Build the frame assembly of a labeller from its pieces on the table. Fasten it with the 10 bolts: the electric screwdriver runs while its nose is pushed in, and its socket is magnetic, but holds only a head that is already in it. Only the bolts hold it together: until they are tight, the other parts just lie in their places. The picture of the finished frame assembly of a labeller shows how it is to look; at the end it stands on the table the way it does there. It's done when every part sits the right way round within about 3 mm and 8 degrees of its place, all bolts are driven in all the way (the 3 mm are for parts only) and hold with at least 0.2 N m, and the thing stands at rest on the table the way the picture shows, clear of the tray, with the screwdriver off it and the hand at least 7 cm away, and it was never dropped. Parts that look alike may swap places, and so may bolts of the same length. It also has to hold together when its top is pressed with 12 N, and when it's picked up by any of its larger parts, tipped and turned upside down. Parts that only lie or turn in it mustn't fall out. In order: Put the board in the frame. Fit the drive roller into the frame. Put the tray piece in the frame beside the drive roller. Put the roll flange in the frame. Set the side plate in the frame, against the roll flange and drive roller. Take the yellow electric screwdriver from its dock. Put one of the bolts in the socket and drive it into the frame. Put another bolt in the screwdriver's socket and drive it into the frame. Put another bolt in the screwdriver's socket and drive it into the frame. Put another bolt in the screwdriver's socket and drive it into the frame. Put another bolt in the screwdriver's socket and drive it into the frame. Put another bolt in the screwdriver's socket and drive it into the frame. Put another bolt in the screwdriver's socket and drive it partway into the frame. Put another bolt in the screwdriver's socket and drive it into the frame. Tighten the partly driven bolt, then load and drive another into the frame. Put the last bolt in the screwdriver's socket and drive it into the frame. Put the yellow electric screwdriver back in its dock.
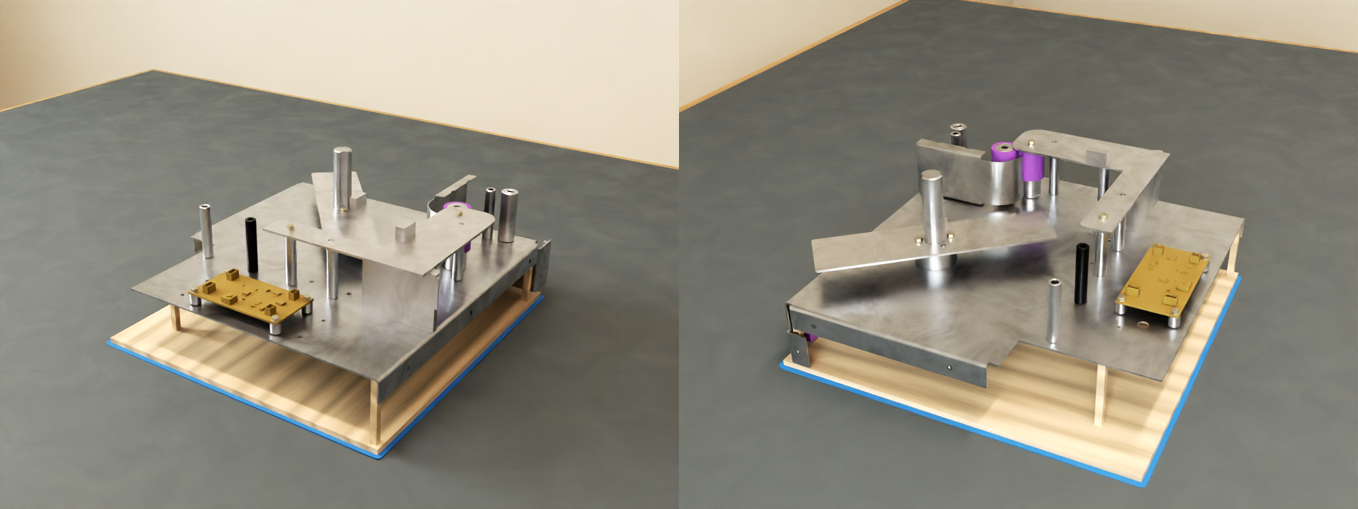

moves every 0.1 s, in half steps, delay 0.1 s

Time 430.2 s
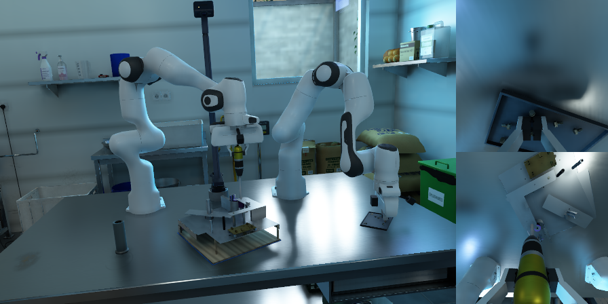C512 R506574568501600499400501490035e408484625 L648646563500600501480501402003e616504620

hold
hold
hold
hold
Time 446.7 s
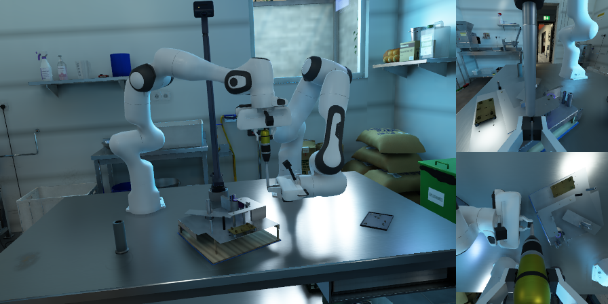C512 R532558556502600498401501490035e422493607 L533606556400500498498501600003e605501612

hold
R500504500
hold
L500498500500500502500
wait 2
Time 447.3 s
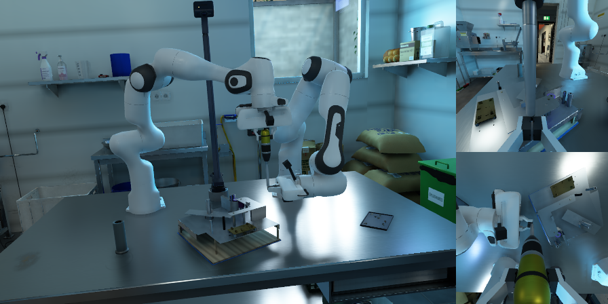C512 R532558556501600498400501490035e423493606 L533606556400500498498501600003e605501612

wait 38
R500504502
R500502502
R500494502
R500486500
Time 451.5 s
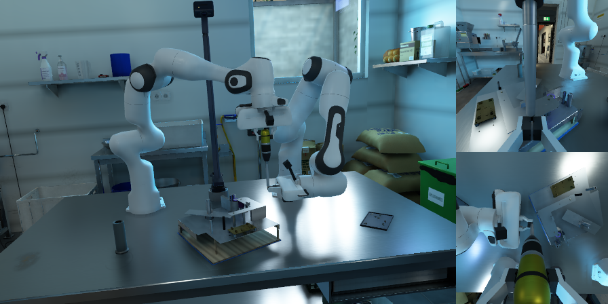C512 R532558556501600498400501490035e423493607 L533606556400500498498501600003e606502612

R502476498
R501470496
R501474496
R502482498 L500502500
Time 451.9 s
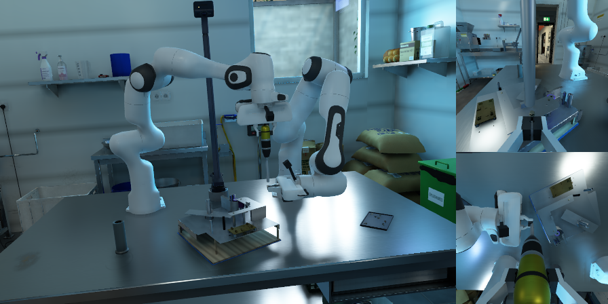C512 R532553556502600498401501490035e423493607 L533606556400499498498501600003e606501612

hold
R500496500
hold
hold
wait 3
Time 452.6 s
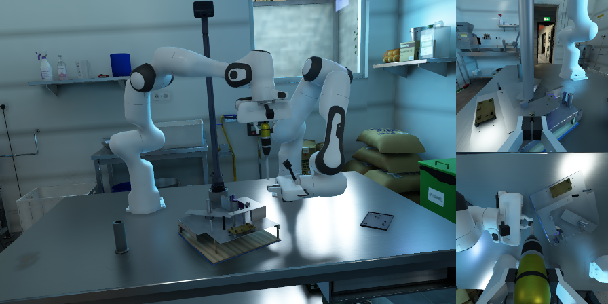C512 R532552556501600498401501490035e423493607 L533606556400499498498501600003e606502612

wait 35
R500500500
R498504502
R496510502
R497518504
R497522504
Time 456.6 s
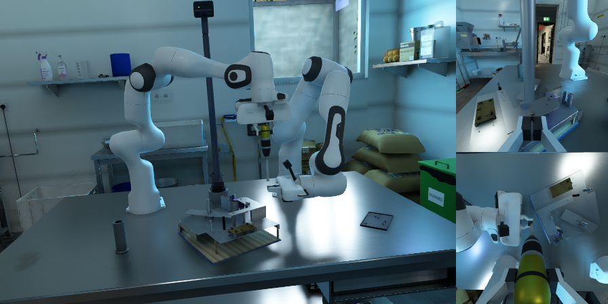C512 R532554556502600498401501490035e422493607 L533606556400499498498501600003e606502612

R499522504
R498520502 L500498500
R498518500
R500514500
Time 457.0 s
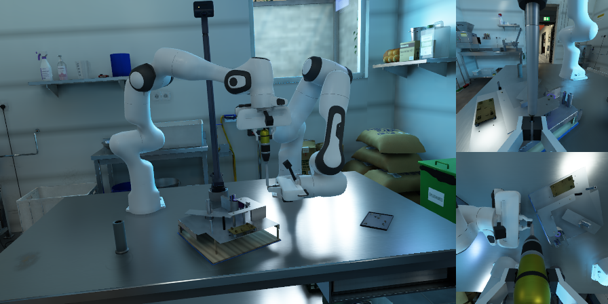C512 R531558557502600498401502490035e422493607 L533606556400500498498500600003e606501612

R500516500 L498496500
hold
R500510502
R500504500
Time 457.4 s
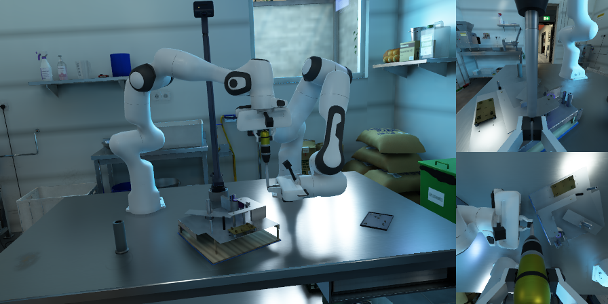C512 R532559557502600498401502490035e422493607 L533606556400500498498501600003e605501612

R500500500 L498496500500498500509
R500498500
R500500502 L500498500500500500500
hold
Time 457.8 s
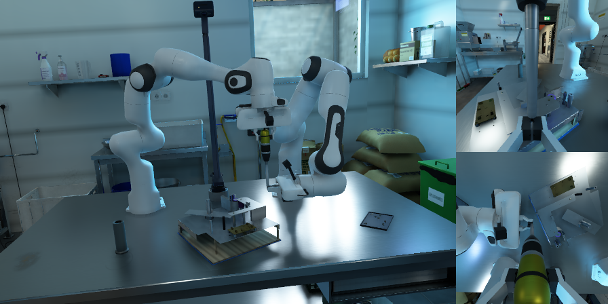C512 R532558557501600498400501490035e422493607 L532606556400500497497500600003e605501612

R500502500
hold
hold
hold
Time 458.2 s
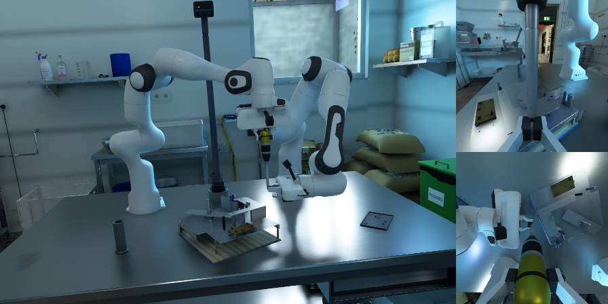C512 R532558557502600498401501490035e422493607 L532606556400500498498500600003e605501612

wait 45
R500500500
R500498500 L500498500500500500514
R500496500 L500500500500500500508
hold
hold
hold
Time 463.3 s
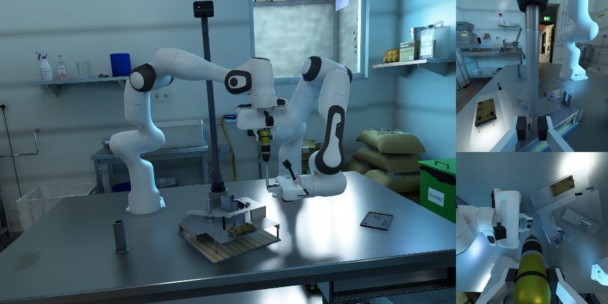C512 R532558557501600498401501490035e423493607 L532606556400500498498500600011e605501612

hold
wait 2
R500496498
R500488500
R500478500
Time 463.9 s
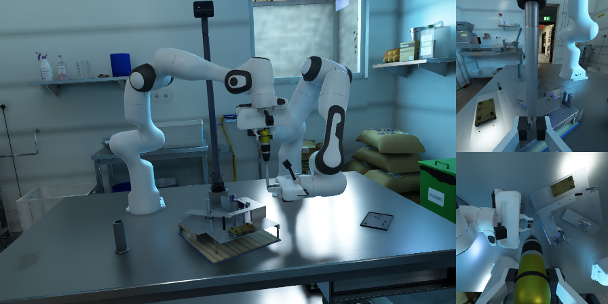C512 R532558557501600498401501490035e422493607 L532606556400500498498500600011e605501612

R500468502
R500464502
R502468502
R500476500
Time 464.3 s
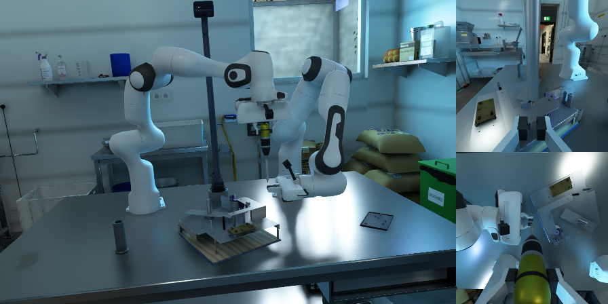C512 R532551557502600498401501490035e422492607 L532606556400500498498500600011e605501612

R500488498
hold
hold
hold
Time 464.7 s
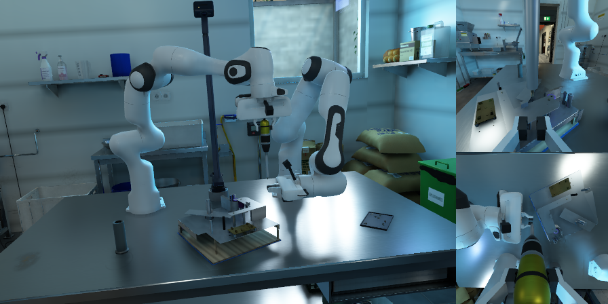C512 R532549557501600498401501490035e422492607 L532606556400500498498500600011e605501612

hold
hold
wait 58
R496500502 L506502501502500498505
R487502508 L518504502503500494500
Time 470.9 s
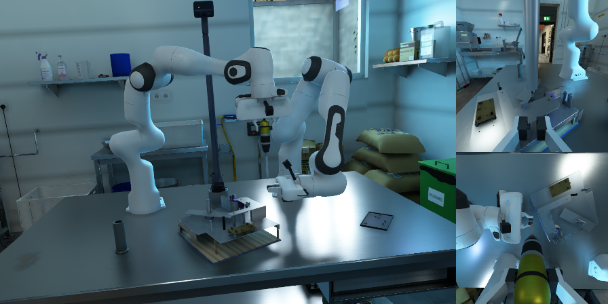C512 R532550557501600498401501490035e422492607 L533606556400500498498500600011e605501612

R468508518 L541510505508500485500
R441516531498500502500 L566518510515498474500
R419526542 L588526513522496465500
R405530548 L603530516523496459500
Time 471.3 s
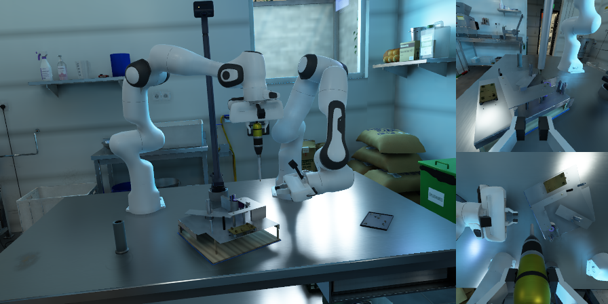C512 R523553562501600498401501490035e417489613 L543609558401514497496492600016e602497616

R401530550 L611532517525494457500
R404528552 L613532514525492455500
R419532544499500504500 L613532514523490455500
R439542532 L612528512523490455500
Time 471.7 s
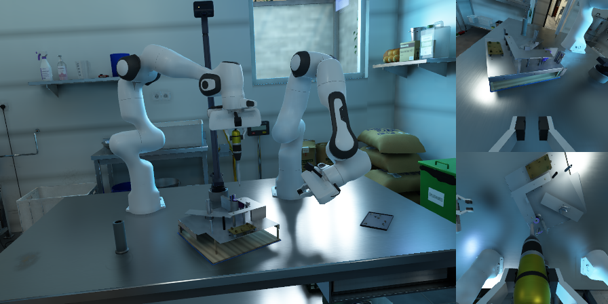C512 R503560572501600497400501490035e403483632 L566615561410544497486477596016e595491623

R462554519 L613526514521488455500
R481558508 L611524515521486455500
R495556505 L611526517518484453500
R500554502 L611530517516482454500
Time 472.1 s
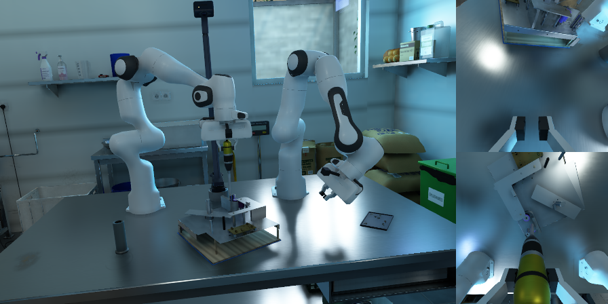C512 R496571576500600497400499490035e399483638 L590621565428570498468469589016e592489627

R502544502 L613530516516480454500
R500530500 L611530515515480456500
R502514500 L610526513513480454500e518506502
L613526514511478454500
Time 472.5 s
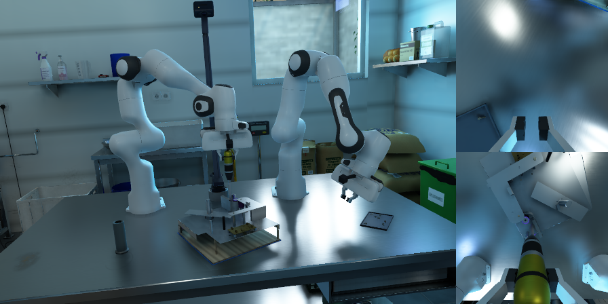C512 R496580576500600497400499490035e402483635 L613627568454589499446473580016e593489628

L615526514509476455500
L613530516507476455500
L602530514505478457500
L586530510504482463500
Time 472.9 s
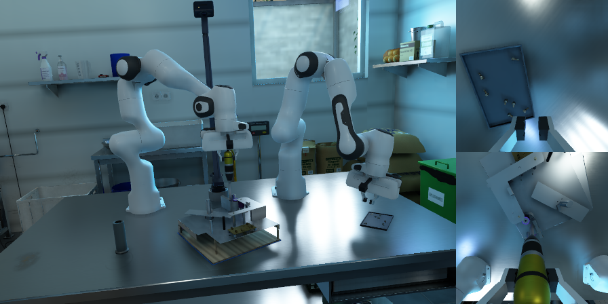C512 R496580576500600497400499490035e402483634 L637632571484599499427489567016e598491627

L559526503501488474500
L530522500500494486500
L510514501
L502506500
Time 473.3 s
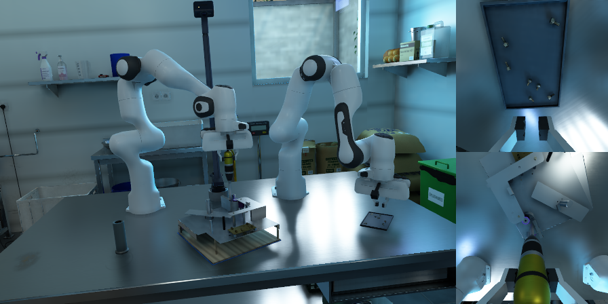C512 R496580576500600497400499490035e402483634 L648637572499600500421500561016e603495622

L502500500500500498500
hold
hold
hold
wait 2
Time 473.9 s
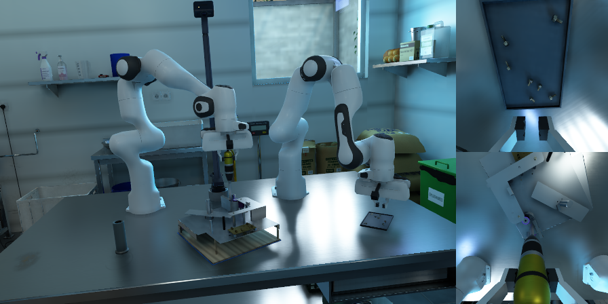C512 R496580576500600497400499490035e402483634 L648637572500600500421500561016e603495621

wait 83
L498502500500498500497
R498500500 L498508500500494500496
R496504499 L498516500500490500509
R496508499 L500524500500482500500
R496510497 L502528500500480500500
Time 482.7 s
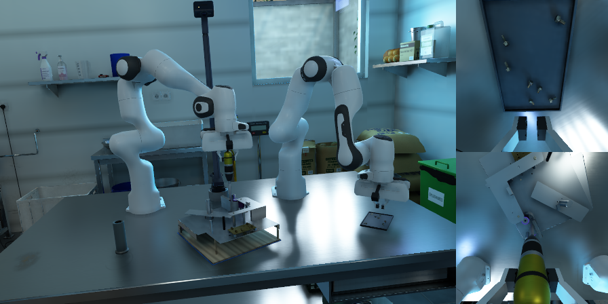C512 R496581576500600497400499490035e402483634 L648639572500600500418500558014e604496620

R498508496 L502520500500486500500e503512477
R500506498 L500512498500494500500
R500506500 L500510498
R500506502 L500514500500498500503e500508484
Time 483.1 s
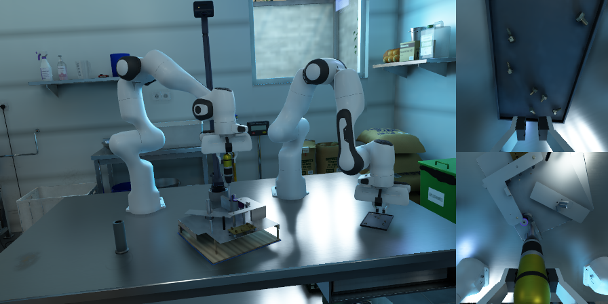C512 R495583575500600497400499490035e403483634 L648643572500600500413500549015e605499616

R500504502 L500512500
R500502500 L500508500
R500502500 L500504500500500498497e495502491
hold
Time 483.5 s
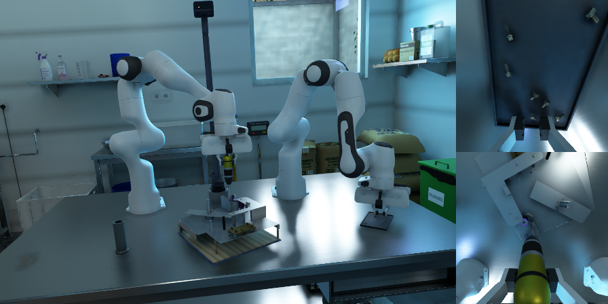C512 R495584575499600497400499490035e403483633 L648646572500600500412500548018e606500614

hold
L500500502
L498500500500502500497
hold
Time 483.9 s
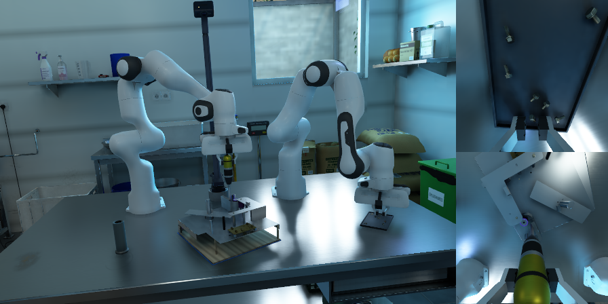C512 R495584575499600497400499490035e403483633 L648646572501600499412501548015e605501613

L500500500500500500497
hold
L500500500500500500497
hold
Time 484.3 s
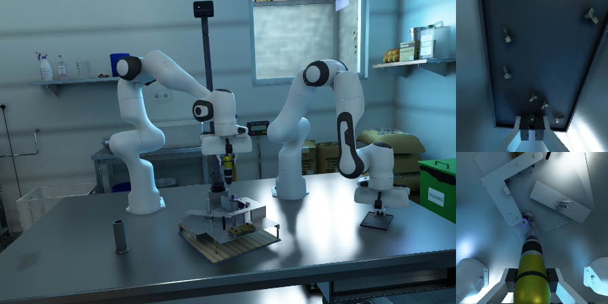C512 R495584575500600497400499490035e403483633 L648646572501600499413501548007e605500613

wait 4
L500498498
L501496496500500500509
L505496491
L508498487
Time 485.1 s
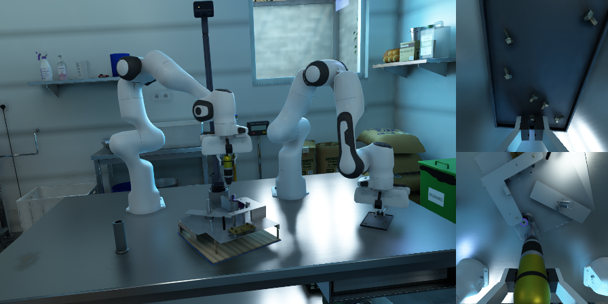C512 R495584575500600497400499490035e403483633 L648645572501600499413501549006e605500613

L512498482
L510500485
L508502487
L505502489
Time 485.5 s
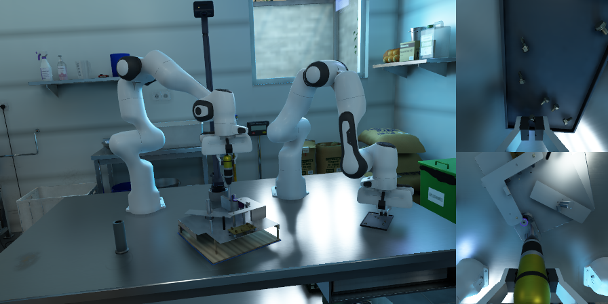C512 R495584575500600497400499490035e403483633 L650645569501600500413501549007e605501612

L501502496
L500504500
L502502500500500500514
L502500500500500500505
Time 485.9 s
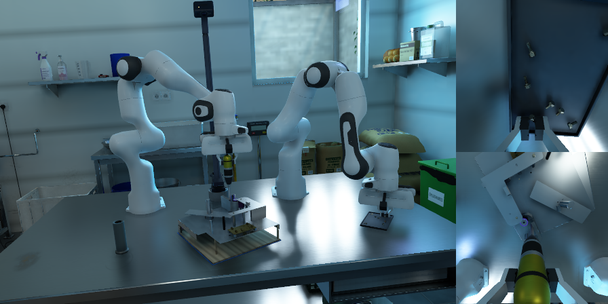C512 R495584575500600497400499490035e403483633 L651646567501600499413501549007e605502611

hold
hold
hold
hold
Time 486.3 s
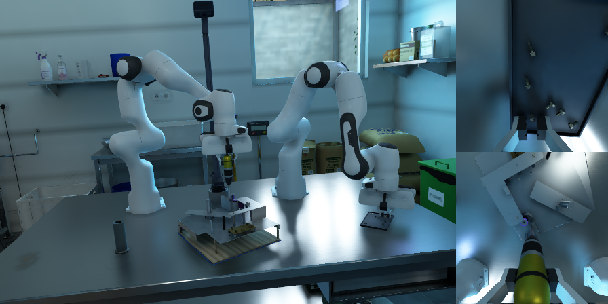C512 R495584575500600497400499490035e403483633 L651646567501600499413501549012e606502611

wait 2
L498498500
L500498504
L503498508
L505500509
L505500505
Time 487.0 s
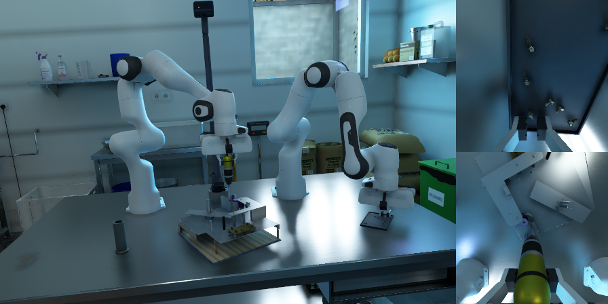C512 R495584575500600497400499490035e403483633 L651645568501600499413501549012e606502611

L504500503
hold
hold
hold
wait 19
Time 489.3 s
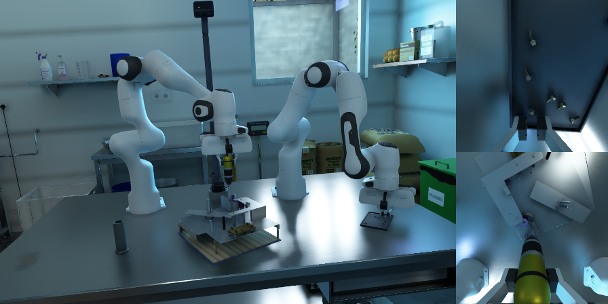C512 R495584575500600497400499490035e403483633 L652645569501600499413501549012e606502612

hold
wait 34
L500500500500504500500
L500500500500510500500
L500502502500514500500
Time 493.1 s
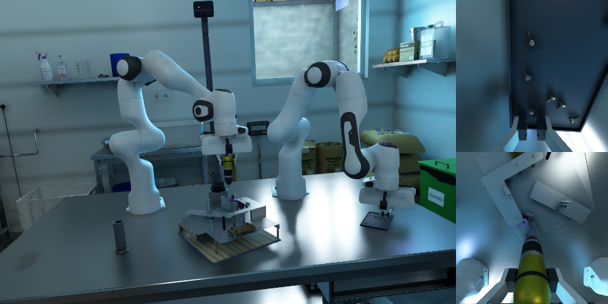C512 R495584575500600497400499490035e403483633 L652645569501600499414501551012e606502612

L502504502500518500500
L502504502500514502500
L502502502
hold
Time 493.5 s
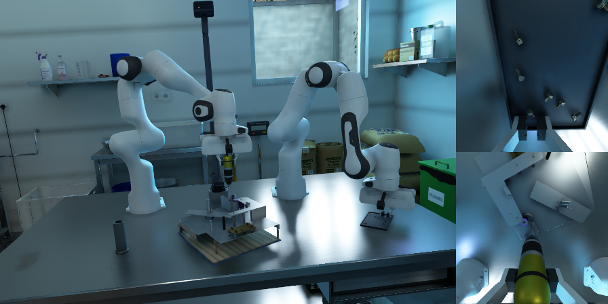C512 R495584575500600497400499490035e403483633 L652646569500600499420500559012e607502612

hold
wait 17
L500500500500500498497
L500500500500500498509
hold
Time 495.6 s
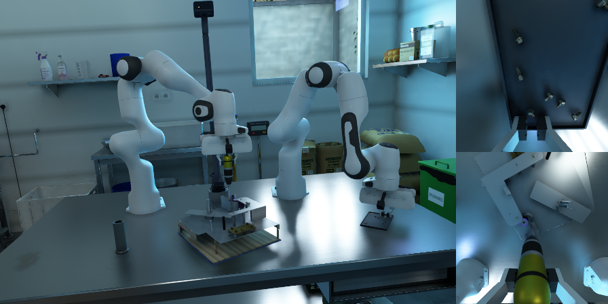C512 R495584575500600497400499490035e403483633 L652646569500600499419501559012e607502612

L500500500500500500497
hold
hold
L500500500500500502497
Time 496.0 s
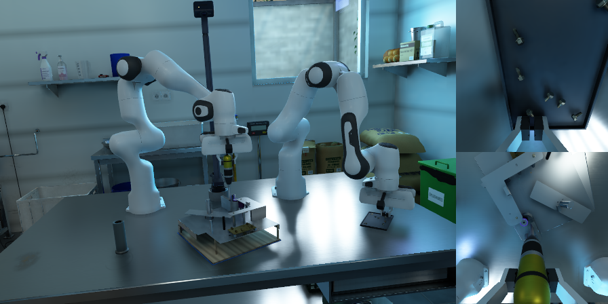C512 R495584575500600497400499490035e403483633 L652646569501600499419501559005e607502612

hold
L500500500500500500500
hold
hold
L500500500500500500509
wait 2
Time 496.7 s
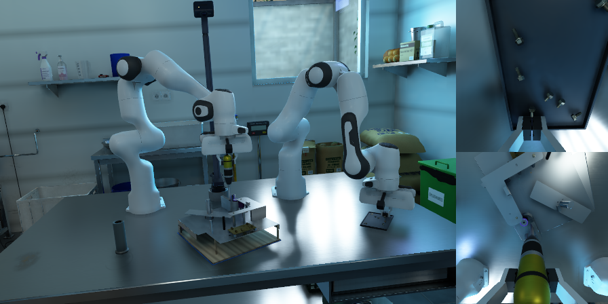C512 R495584575500600497400499490035e403483633 L652646569500600499419500559002e607502612

hold
hold
hold
L500500500500500500509
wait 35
L500500500500500500514
L500500500500500500509
hold
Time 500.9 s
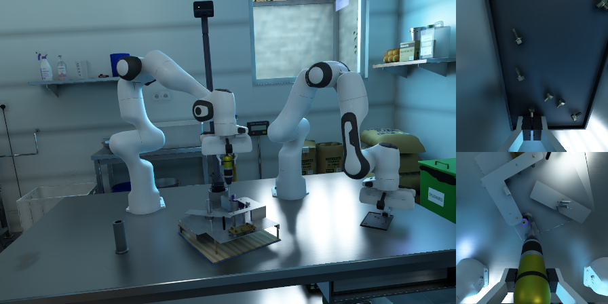C512 R495584575500600497400499490035e403483633 L652646569500600499419500559007e607502612

hold
hold
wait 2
L500496500
L500490500
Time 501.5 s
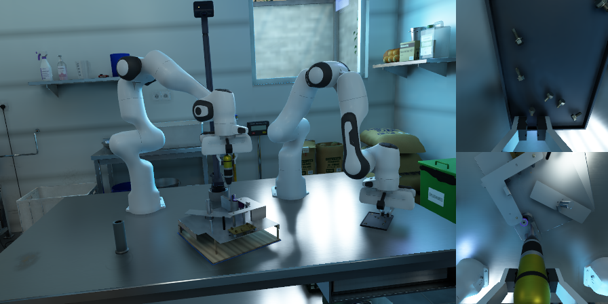C512 R495584575500600497400499490035e403483633 L652646569500600499419500559012e607502612

L500476498
L500462498
L502462498
L500474500
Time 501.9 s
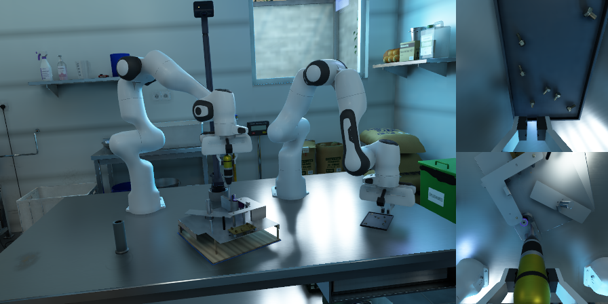C512 R495584575500600497400499490035e403483633 L652641569500600499419501559012e605499615

L498488502
L500494500
hold
hold
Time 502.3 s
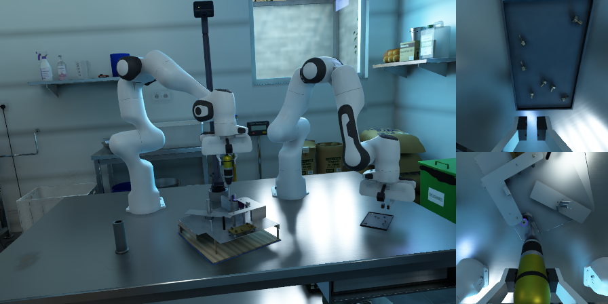C512 R495584575500600497400499490035e403483633 L652638569500600499419500559012e602497617

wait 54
L500502500
L498508498500502500500
L496518499
L494530499500504500500
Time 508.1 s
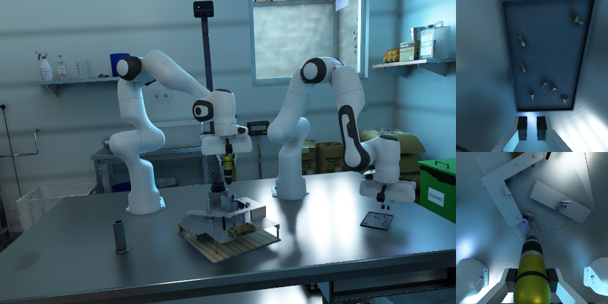C512 R495584575500600497400499490035e403483633 L652639569500600499420500560012e603497616

L494532499
L498526498
L500518498
L502512500
